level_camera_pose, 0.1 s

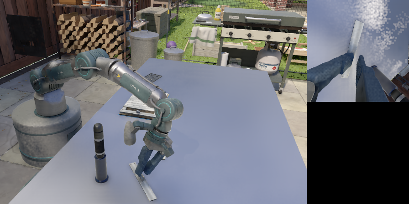R -23 621 681, -36 92 -16, -83 -39 -39, 13. Base. Camera 668, 2 45 89, 100 -4 0
R494655420464592484417461461013 B500500500

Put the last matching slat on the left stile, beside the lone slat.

R495658420464592484417461461013
